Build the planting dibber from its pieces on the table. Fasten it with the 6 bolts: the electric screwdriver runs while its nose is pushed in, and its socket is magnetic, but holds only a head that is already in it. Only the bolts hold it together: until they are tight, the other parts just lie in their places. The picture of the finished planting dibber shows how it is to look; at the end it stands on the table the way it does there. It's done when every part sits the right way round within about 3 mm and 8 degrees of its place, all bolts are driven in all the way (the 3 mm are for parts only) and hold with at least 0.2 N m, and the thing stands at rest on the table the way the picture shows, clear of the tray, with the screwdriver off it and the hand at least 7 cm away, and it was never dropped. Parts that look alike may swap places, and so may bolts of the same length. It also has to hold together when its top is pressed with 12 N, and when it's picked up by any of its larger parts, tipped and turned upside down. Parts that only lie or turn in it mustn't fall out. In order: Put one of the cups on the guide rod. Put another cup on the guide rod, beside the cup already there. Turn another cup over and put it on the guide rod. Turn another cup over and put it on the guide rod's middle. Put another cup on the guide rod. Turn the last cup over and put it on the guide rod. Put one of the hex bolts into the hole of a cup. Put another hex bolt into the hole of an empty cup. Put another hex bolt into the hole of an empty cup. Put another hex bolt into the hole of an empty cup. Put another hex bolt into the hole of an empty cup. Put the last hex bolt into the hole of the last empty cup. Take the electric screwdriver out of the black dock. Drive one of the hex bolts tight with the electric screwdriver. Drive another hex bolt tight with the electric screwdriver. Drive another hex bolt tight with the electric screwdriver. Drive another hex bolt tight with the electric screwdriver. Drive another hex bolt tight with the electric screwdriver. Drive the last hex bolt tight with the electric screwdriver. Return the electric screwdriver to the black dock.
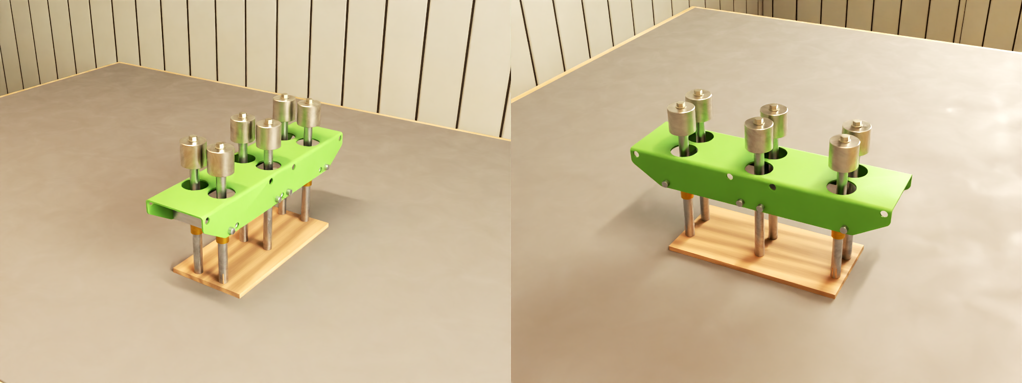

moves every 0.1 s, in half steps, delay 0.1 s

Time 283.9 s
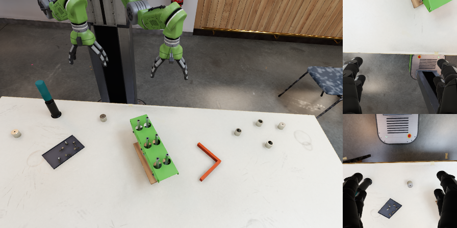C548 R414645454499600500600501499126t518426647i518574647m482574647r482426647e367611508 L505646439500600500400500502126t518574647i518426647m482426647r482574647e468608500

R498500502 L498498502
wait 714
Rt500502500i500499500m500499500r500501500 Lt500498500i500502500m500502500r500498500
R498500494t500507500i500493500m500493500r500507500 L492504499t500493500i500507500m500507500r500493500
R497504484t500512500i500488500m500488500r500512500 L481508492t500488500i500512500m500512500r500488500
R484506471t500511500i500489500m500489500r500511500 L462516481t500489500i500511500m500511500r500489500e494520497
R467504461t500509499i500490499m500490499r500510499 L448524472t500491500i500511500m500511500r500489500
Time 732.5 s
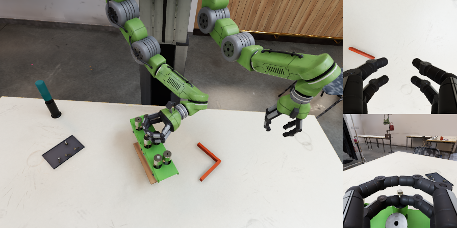C548 R485660364421519441440500580000t518494629i518504629m482507630r482492630e479624448 L606645368501600500593500464042t518529647i518471647m482471646r482529647e569604433

hold
hold
hold
hold
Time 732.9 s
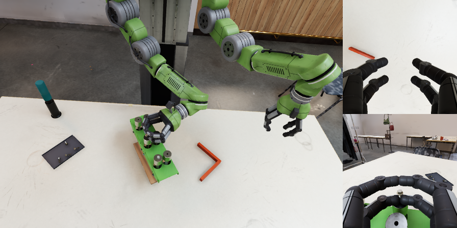C548 R485660364421519441440500580000t518494629i518504629m482507630r482492630e479624448 L606645368501600500593500464042t518529647i518471647m482471646r482529647e569604433

hold
hold
hold
hold
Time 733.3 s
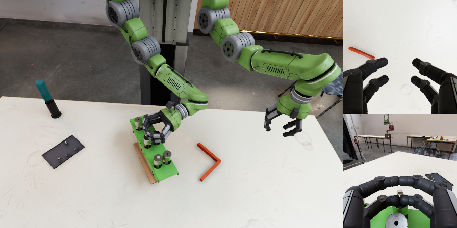C548 R485660364421519441440500580000t518494629i518504629m482507630r482492630e479624448 L606645368501600500593500464042t518529647i518471647m482471646r482529647e569604433

hold
hold
hold
hold
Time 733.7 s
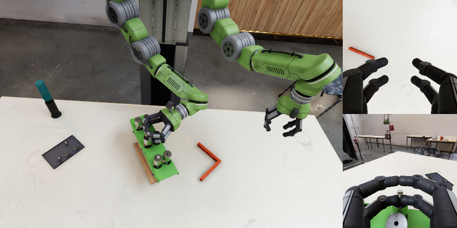C548 R485660364421519441440500580000t518494629i518504629m482507630r482492630e479624448 L606645368501600500593500464042t518529647i518471647m482471646r482529647e569604433

hold
hold
hold
hold
hold
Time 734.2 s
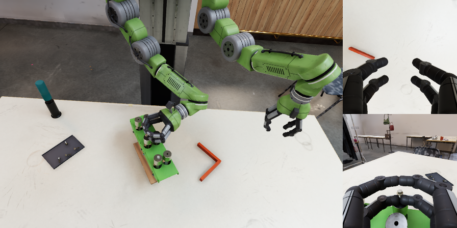C548 R485660364421519441440500580000t518494629i518504629m482507630r482492630e479624448 L606645368501600500593500464042t518529647i518471647m482471646r482529647e569604433

hold
hold
hold
hold
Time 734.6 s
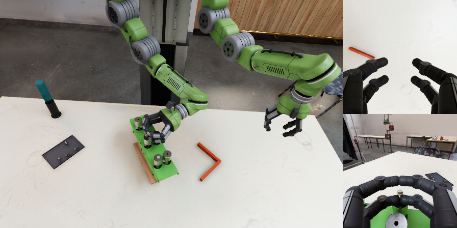C548 R485660364421519441440500580000t518494629i518504629m482507630r482492630e479624448 L606645368501600500593500464042t518529647i518471647m482471646r482529647e569604433

hold
hold
hold
hold
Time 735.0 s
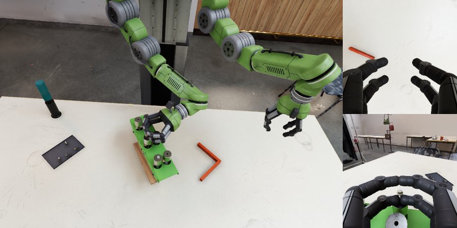C548 R485660364421519441440500580000t518494629i518504629m482507630r482492630e479624448 L606645368501600500593500464042t518529647i518471647m482471646r482529647e569604433

hold
hold
hold
hold
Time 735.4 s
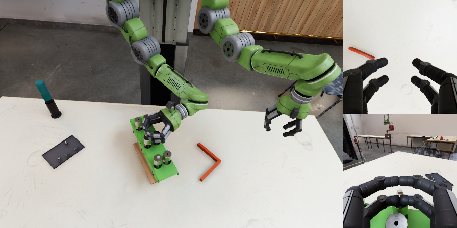C548 R485660364421519441440500580000t518494629i518504629m482507630r482492630e479624448 L606645368501600500593500464042t518529647i518471647m482471646r482529647e569604433

hold
hold
hold
hold
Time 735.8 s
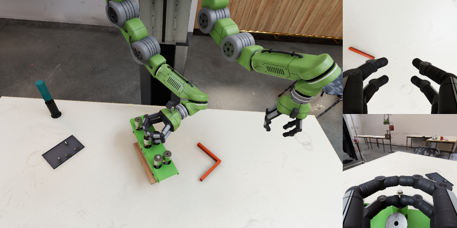C548 R485660364421519441440500580000t518494629i518504629m482507630r482492630e479624448 L606645368501600500593500464042t518529647i518471647m482471646r482529647e569604433

hold
hold
hold
hold
hold
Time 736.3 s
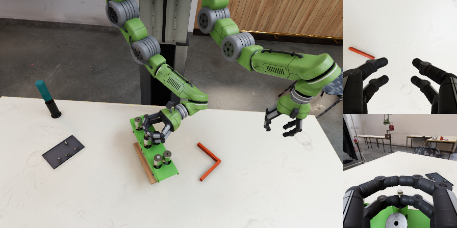C548 R485660364421519441440500580000t518494629i518504629m482507630r482492630e479624448 L606645368501600500593500464042t518529647i518471647m482471646r482529647e569604433

hold
hold
hold
hold
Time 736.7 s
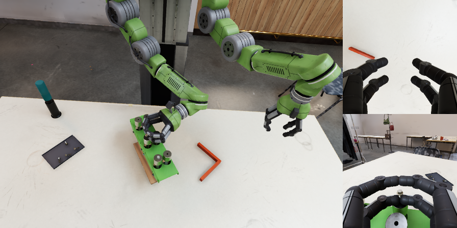C548 R485660364421519441440500580000t518494629i518504629m482507630r482492630e479624448 L606645368501600500593500464042t518529647i518471647m482471646r482529647e569604433

hold
hold
hold
hold
